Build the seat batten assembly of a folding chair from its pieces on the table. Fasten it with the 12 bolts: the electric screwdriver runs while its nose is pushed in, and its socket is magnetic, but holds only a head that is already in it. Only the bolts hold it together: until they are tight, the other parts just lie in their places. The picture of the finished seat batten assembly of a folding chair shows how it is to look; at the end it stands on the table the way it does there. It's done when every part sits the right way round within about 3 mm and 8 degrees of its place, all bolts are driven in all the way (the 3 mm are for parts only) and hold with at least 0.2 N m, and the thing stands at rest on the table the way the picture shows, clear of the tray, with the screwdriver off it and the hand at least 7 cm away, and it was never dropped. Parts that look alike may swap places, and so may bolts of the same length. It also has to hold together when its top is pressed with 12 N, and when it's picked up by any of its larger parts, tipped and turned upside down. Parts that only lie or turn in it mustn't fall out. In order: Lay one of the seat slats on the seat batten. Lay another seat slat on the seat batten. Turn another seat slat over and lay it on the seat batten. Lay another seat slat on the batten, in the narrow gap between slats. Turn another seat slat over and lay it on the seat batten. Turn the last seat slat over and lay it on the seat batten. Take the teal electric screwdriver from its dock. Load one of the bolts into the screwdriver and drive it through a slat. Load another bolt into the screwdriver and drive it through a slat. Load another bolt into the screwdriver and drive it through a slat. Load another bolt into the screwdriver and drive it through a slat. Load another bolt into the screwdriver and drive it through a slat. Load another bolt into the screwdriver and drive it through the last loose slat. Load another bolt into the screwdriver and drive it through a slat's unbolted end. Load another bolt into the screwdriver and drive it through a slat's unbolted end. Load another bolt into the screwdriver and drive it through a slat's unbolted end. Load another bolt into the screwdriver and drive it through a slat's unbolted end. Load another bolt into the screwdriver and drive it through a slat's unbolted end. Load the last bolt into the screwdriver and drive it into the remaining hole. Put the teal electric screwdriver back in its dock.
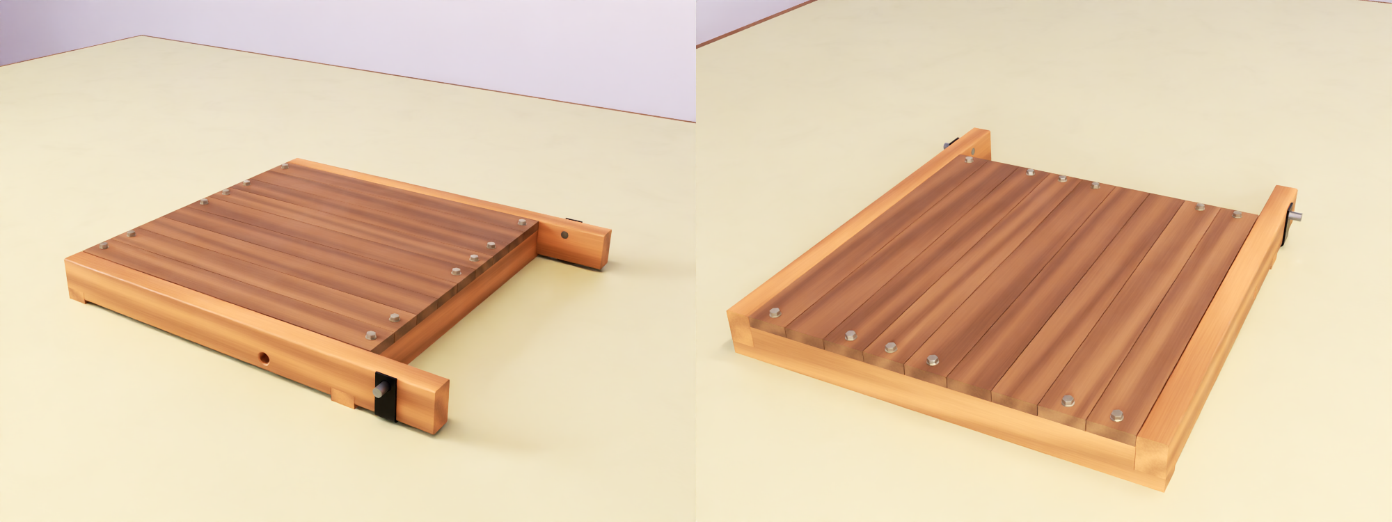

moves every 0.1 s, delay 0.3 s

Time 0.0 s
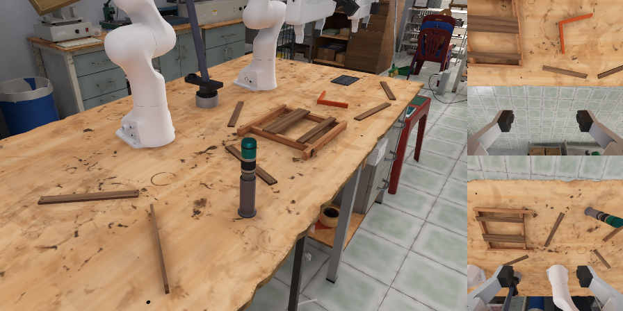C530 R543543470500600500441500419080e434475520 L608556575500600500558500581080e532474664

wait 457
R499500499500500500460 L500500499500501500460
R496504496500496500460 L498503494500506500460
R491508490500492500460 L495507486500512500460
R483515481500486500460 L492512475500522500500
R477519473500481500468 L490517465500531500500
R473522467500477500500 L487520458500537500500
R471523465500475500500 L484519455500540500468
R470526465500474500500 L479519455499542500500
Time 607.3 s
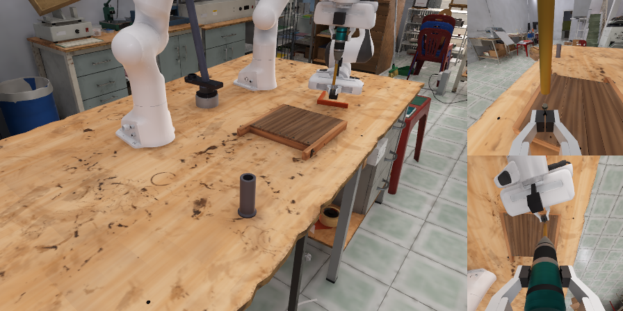C530 R587561556500600500581500442036e473490523 L587608556465509407406499535002e583496650

hold
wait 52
L500499500
L501497500
L501494500
L500492501
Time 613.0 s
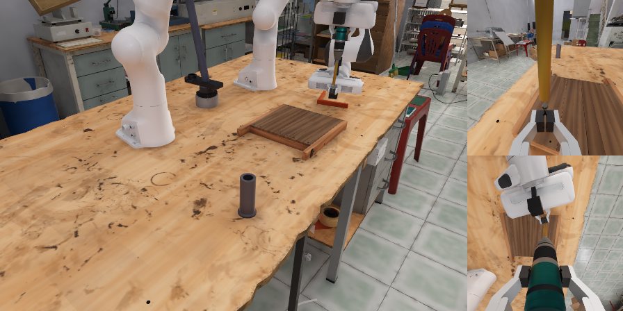C530 R587561556500600500581500441036e473489523 L586607555465509407407499536002e582495649

L499492501
L500494501
L501496499
L502497498
L502498499
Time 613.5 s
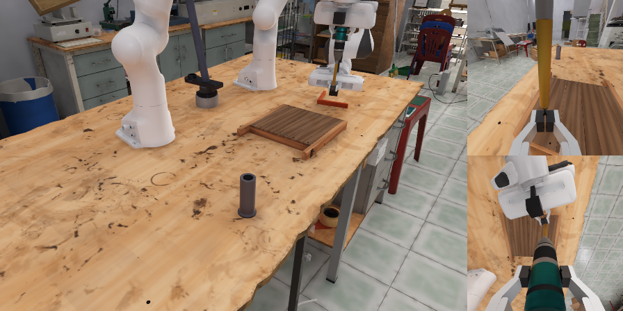C530 R587560556500600500581500442036e473489523 L586604555465510407406500535002e580493650

L501499502
L499499503
L498498503
L497498501
L497498499
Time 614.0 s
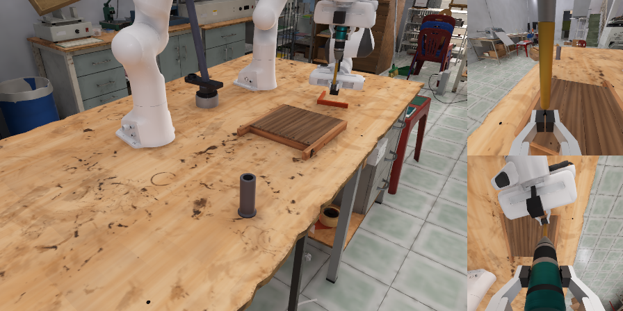C530 R587560556501600500581499442036e473489523 L587604555465510407407500536002e579492650

L498498497
L500498496
L502498497
L503498499
R500502501 L503498501
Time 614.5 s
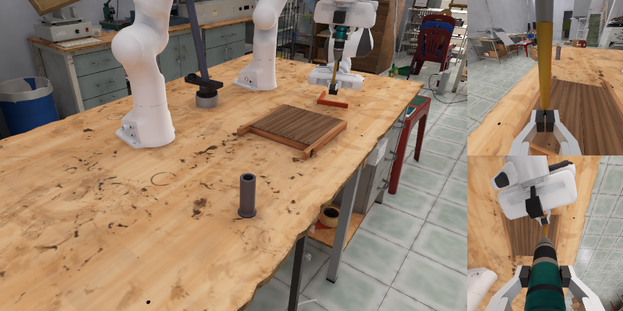C530 R587560556499600500581501442036e473490523 L586603555465510407406499535002e578492650

L501497503
hold
L499496500
L499496499
L499495499
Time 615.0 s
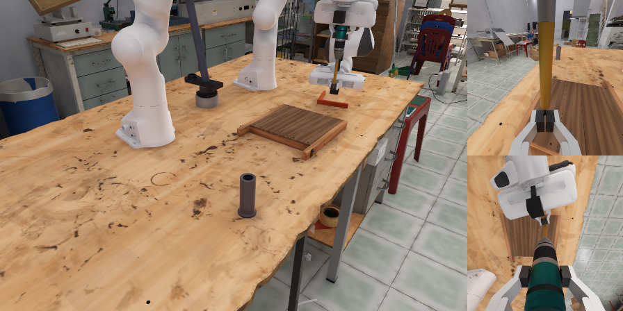C530 R587560556501600500581500442036e473489523 L587603555465510407407500536002e578492650

L499496500
hold
L500500500
L500503500
L500504500
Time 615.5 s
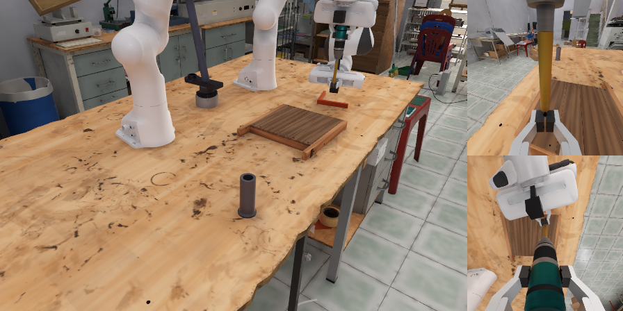C530 R587560556500600500581500442036e473489523 L586601555465510407407499536002e577491650

hold
hold
hold
hold
hold
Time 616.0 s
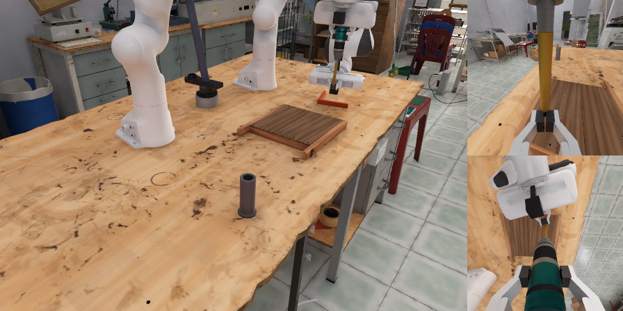C530 R587560556500600500581500441036e473489523 L586603555465509407407500536002e578492650

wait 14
L500499500500500500514
L500500500500500500508
hold
hold
hold
hold
hold
hold
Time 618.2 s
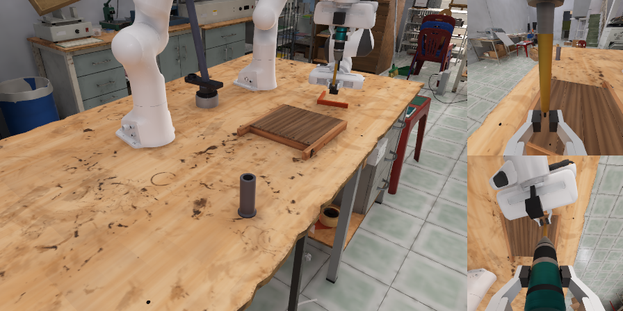C530 R587561556500600500581500442036e473489523 L586603555465509407407500536010e578492650

hold
L502501504
L504504512
R499497501 L511507523502500499500
R497493502 L519509533505500497500
R492499505 L527509534510501494500
R486512509 L531508530517502490500
R480526512 L535507525521503487500
R477530515 L536506523522503486500
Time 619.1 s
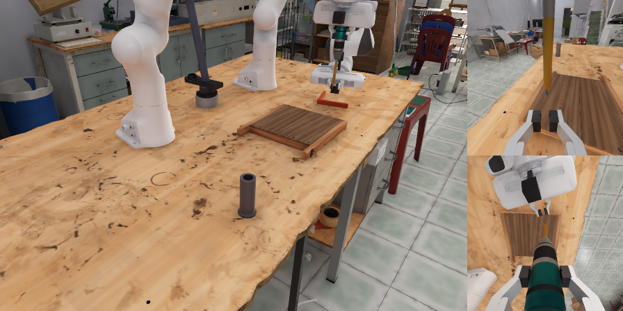C530 R587560557500600500581500441036e472489523 L591605564465513407407500535010e578491653

R478530514 L535507523521506484500
R481530512 L534505524519511482500
R487529507 L532505526516517482500
R494526503 L528504526514522482500
R498521500 L523505525511525483500
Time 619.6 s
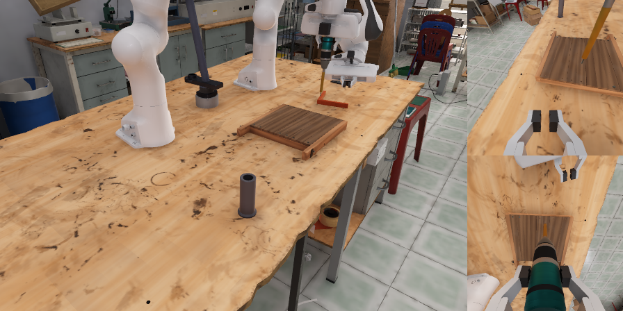C530 R577572563500600500581500442036e468486525 L608609578466550420410507543010e570485654

R500513499 L521504524509528483500
R499506500 L520504525508530484500
R500502500 L520504525507530484500
L521505526506530485500
R500499500 L521504526506531485500
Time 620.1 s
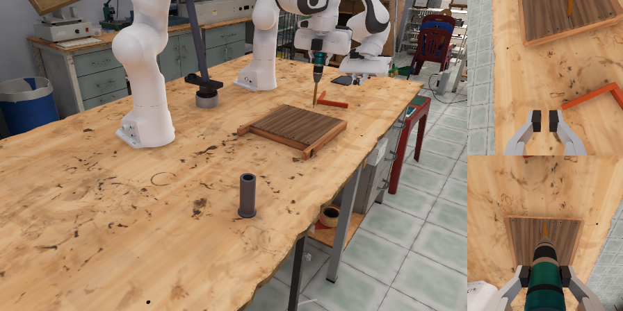C530 R574584565500600500581500442036e470487525 L621612592460576449438519576010e570486655

L521503527504533485500
L521504529502535485500e504501505
L521505532500537486500
L519505534498538488500
L519504537496539489500
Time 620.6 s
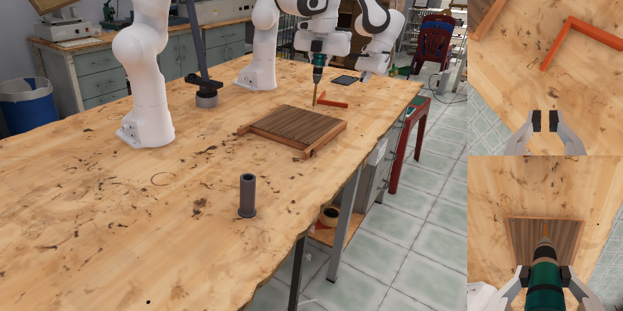C530 R573585565500600500581500442036e470488525 L632614606463591479495520598010e572487655

L519503540494540490500
L518502540494541492500
L516502539494541493500
L514502538495542495500
L513502539495542496500
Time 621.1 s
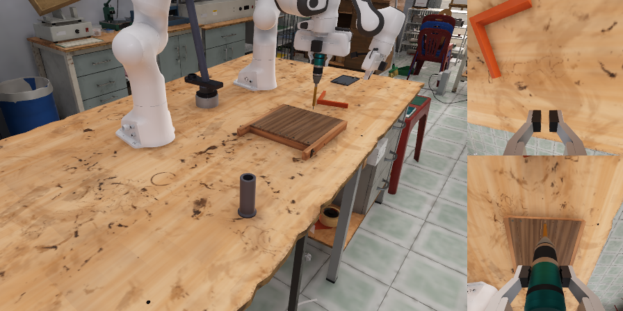C530 R573585565500600500581500442036e470487525 L642616624475597496563519575010e573487659

L512503540496542497500
L511504541497542498500
L510505540498542498500
L509504541499542499500
L507504541500542500500
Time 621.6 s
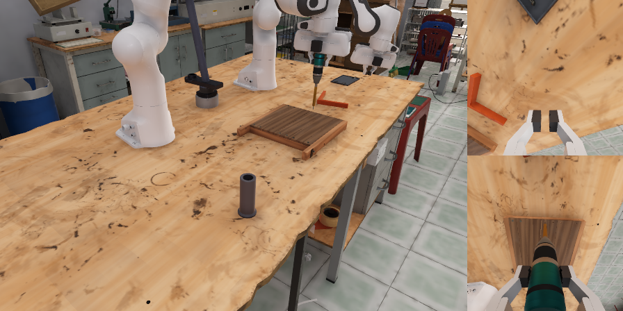C530 R573585565500600500581500442036e470487525 L650617645483599501598517506010e574487666

L505504540501542500500
L504504538500542499500
L503503536500542500500
L502502534500542500500
L501502533500542499500
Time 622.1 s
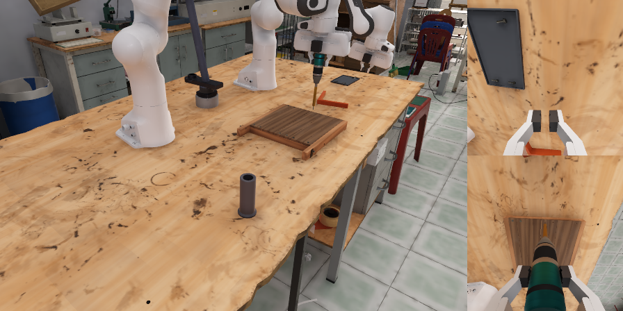C530 R573585565500600500581500442036e470487525 L654619666489599510574515434010e575488673

L500503533500542499500
L499504533501542500500
L499504532501541500500
L498504530500539500500
L498509523500531500500
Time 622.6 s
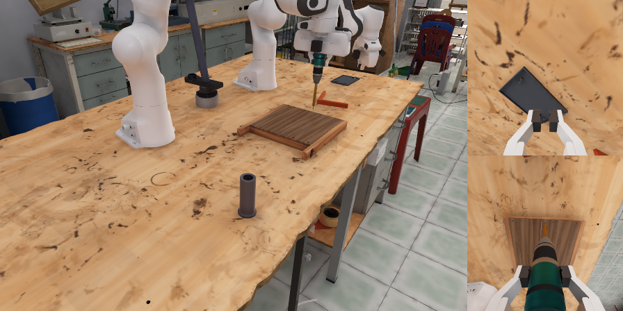C530 R573585565500600500581500442036e470487525 L655621684499599514506514401010e574488681

L499518515500520500500
L500521506500510500500e512513514
R500499500 L500517502
L501509500
hold
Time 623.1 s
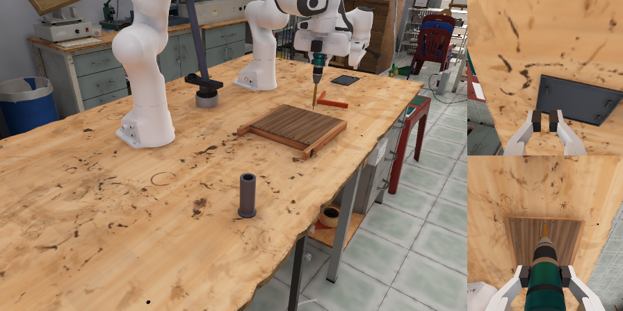C530 R573585565500600500581500442036e470487525 L654625697508599512447514416010e575490690

hold
hold
hold
hold
hold
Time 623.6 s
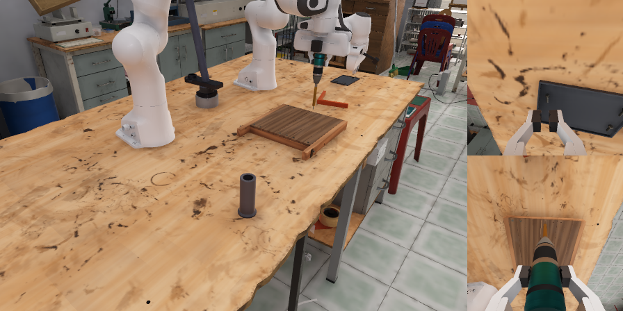C530 R573585565500600500581500442036e470487525 L654630698508599512445514418010e578493692

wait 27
L500501500
R500501500 L500506501
R501503500 L499512502500501501500
R500506500 L499516502
R500506500 L500515501
R500505500 L500511500
R500503500 L500506499
L499503500
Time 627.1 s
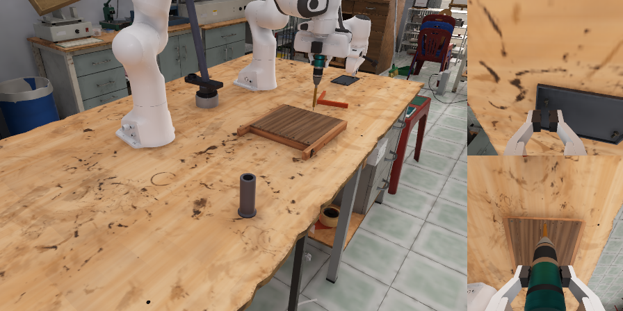C530 R574586565500600500581500442036e471488525 L654634698507599512444514418010e580496693

R500500501
R500500501
R499500501
R499500499
R500500498
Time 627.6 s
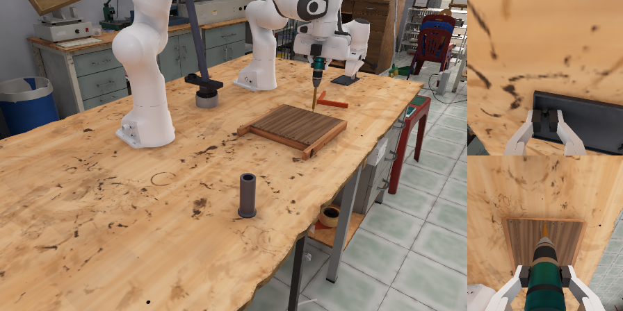C530 R574588565500600500581500442036e472488525 L653638698507599512444514418010e583498694

R502500498
R503500500
R502500502
R500500503
R499500502
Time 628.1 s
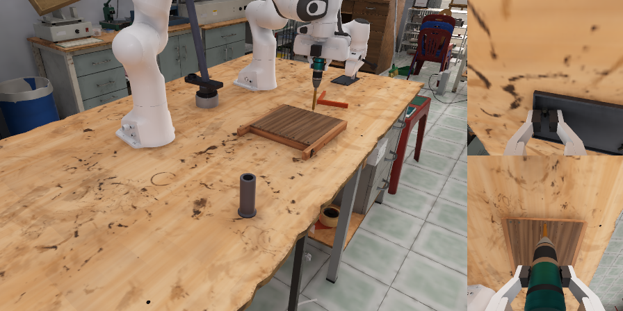C530 R574589564500600500581500442036e472489525 L653638698507599512444514418010e583498694

R498500500
R499500499
R500501500
hold
hold
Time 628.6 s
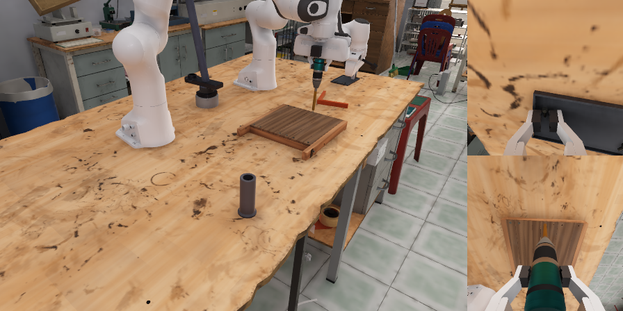C530 R574589565500600499581500442036e472489525 L653638698507599512444514418010e583498694

hold
R500498500501500500500
hold
R500499500
hold
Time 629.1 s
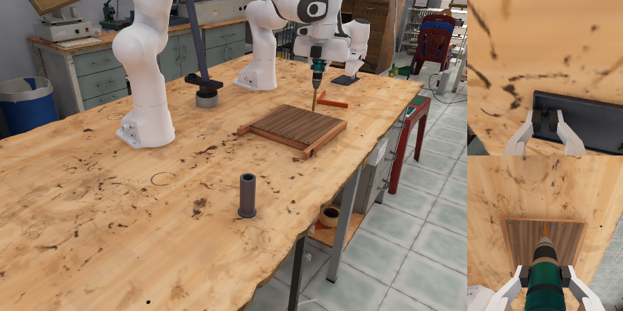C530 R574590565500600499581500442036e472489525 L653638698507599512444514418010e583498694

hold
hold
hold
hold
hold
hold
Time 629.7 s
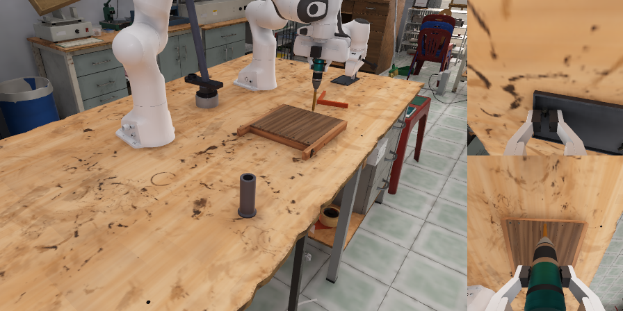C530 R574590565500600500581500442036e472489525 L653638698507599512444514418010e583498694

hold
hold
hold
hold
hold
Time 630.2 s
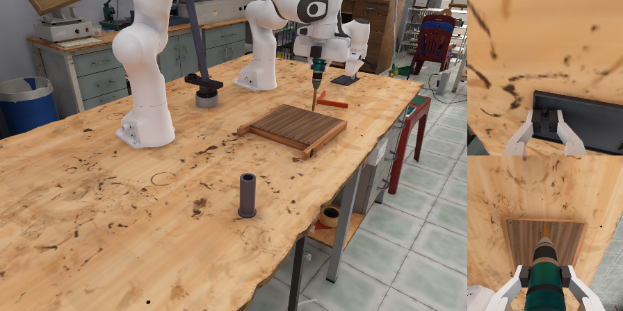C530 R574590565500600500581500442036e472489525 L653638698507599512444514418010e583498694

hold
L500500500500500500497
hold
hold
L500500500
hold
